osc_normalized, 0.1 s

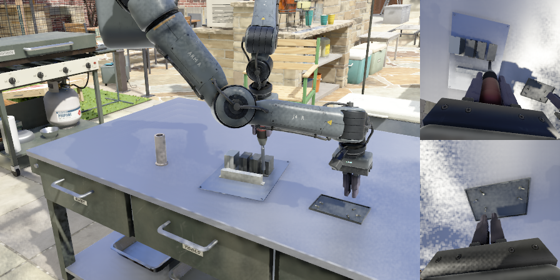R 578 -192 59, 10 8 -99, -83 56 -4, 10. L 347 -8 180, 7 15 -99, 91 -42 0, 34. Base. Camera 212 -1180 601, -2 93 -36, 100 1 -3

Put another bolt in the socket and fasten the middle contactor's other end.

[0.042, 0.004, -0.032, -0.014, 0.041, -0.106, 0.79, 0.000, 0.000, 0.000, 0.000, 0.000, 0.000, 0.78, 0.000, 0.000, 0.000]
